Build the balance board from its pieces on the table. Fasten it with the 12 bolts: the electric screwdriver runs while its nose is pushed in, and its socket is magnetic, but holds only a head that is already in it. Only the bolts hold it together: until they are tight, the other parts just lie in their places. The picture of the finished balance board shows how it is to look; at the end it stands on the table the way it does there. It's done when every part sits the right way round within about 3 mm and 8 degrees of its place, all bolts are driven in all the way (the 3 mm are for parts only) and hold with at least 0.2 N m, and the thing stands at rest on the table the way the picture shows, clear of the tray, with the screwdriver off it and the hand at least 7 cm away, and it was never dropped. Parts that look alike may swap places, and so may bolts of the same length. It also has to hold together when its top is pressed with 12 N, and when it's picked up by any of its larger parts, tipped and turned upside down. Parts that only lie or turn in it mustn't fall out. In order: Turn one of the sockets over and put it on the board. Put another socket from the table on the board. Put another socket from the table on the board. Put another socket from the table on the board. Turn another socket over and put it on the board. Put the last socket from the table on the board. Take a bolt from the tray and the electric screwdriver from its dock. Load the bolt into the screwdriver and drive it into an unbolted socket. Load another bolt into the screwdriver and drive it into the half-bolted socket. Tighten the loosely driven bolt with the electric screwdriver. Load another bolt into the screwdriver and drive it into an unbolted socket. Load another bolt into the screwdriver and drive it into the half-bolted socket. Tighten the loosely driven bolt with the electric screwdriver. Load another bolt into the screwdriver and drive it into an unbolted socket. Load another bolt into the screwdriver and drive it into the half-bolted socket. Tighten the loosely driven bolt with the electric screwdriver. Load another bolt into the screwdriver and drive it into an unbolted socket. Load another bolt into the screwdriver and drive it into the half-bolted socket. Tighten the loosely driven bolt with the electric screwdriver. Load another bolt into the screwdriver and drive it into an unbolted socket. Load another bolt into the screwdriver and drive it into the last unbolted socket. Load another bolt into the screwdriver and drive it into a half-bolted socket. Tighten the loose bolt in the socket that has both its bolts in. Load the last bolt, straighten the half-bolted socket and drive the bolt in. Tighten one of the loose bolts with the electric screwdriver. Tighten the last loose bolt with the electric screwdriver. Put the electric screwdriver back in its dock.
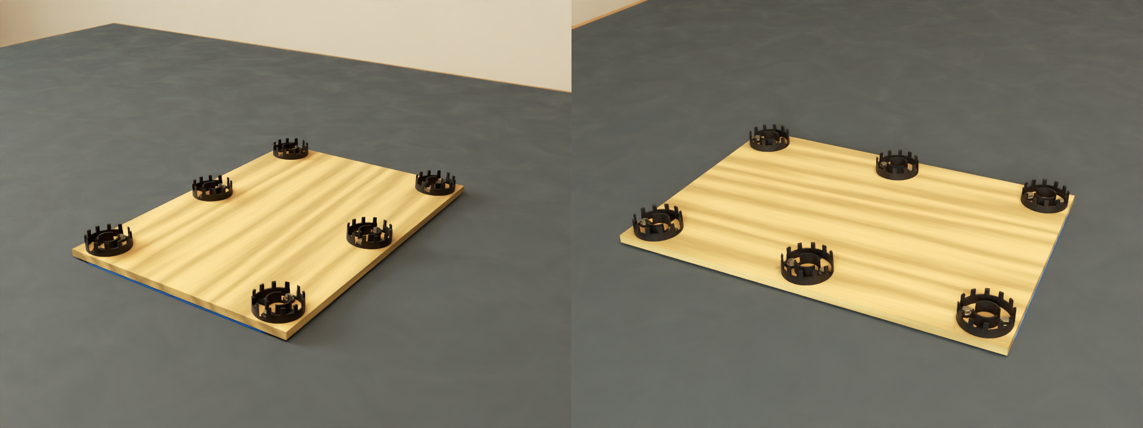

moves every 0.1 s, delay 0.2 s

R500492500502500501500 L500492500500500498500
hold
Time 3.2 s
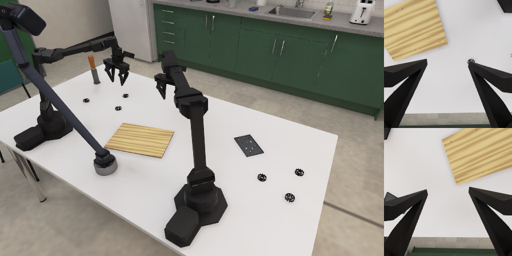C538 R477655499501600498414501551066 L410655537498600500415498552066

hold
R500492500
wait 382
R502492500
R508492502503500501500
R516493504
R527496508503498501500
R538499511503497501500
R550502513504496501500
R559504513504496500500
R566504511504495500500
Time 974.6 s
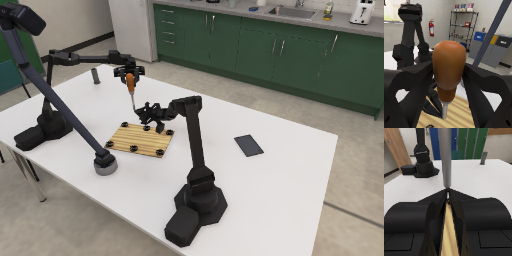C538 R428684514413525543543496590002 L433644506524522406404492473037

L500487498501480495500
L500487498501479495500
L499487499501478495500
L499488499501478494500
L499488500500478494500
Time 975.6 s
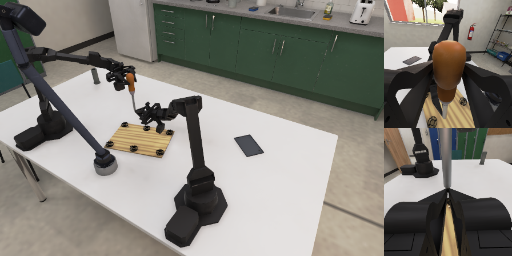C538 R428685515413525543544496590001 L435644509572522434433496426037

L498486500500478496500
L498486500500479496500
L497485500500480496500
L496487500499484496500
L495488500499488497500
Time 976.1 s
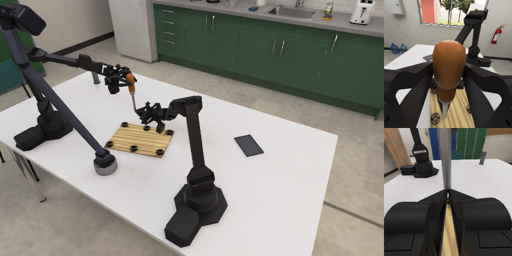C538 R429685515414525544544496590001 L435644511590521461460499408037

L495488499499493498500
L496489498499496498500
hold
hold
hold
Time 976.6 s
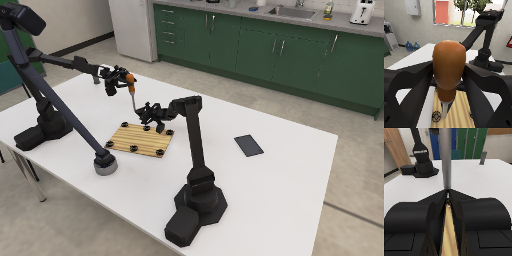C538 R428685515413525543544496590001 L435644512594521471471499404037

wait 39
L497488497
hold
hold
hold
hold
hold
hold
hold
hold
hold
hold
R498484503503500503514
hold
R498484503
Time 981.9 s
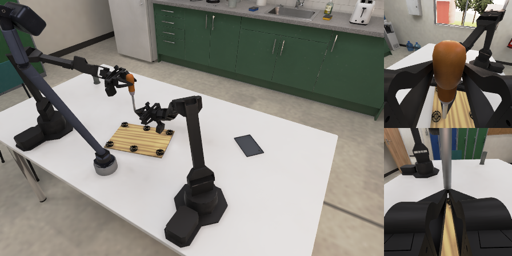C538 R428685515413525543544496590006 L435644512594521472471499404037

L497487497
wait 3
R502484501
R506484499504500501500
R513485495
R519485491504499501505
R521486485502498501500 L498489502500501497500
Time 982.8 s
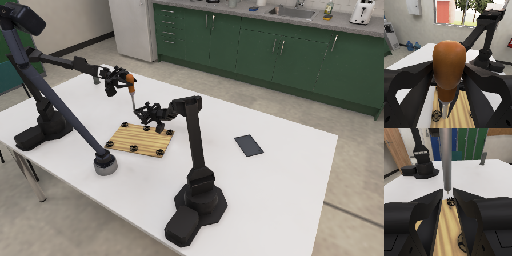C538 R428684514413525543543496590016 L435644512594521472471499404037

R518488479500495500500 L499492508501502497500
R509490470497491498500 L497493518502504496500
R498490462495486497503 L495494530503505495500
R490490458494483494500 L488496540504507495500
R487491456494481492504 L481498548504509495500
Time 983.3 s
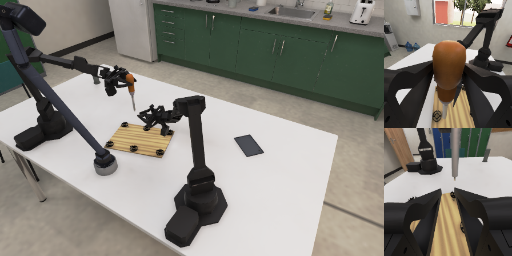C538 R434686508412528538539498592021 L434644513593521470469500405037

R486493455494481490500 L472501552504511496500
R489496456494481488503 L465504554504513498500
R494498458494483486500 L457507551503513499500
R498499462494484484503 L451508546502513501500
R502499465495486482500 L446507540500513501500
